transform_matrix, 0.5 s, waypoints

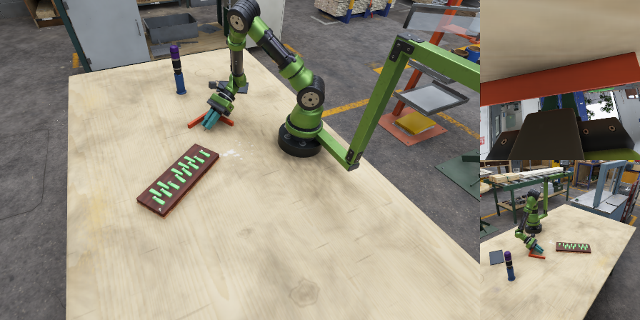R 298 -219 781, 76 31 -57, -38 93 0, 12. Camera 520 583 1430, -29 -63 -72, -91 41 1
matrix: -0.530 -0.378 0.759 0.298 -0.219 0.926 0.308 -0.219 -0.820 -0.003 -0.573 0.781; gripper: 0.012

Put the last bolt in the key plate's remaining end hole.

matrix: -0.529 -0.378 0.760 0.298 -0.219 0.926 0.308 -0.219 -0.820 -0.004 -0.573 0.778; gripper: 0.000
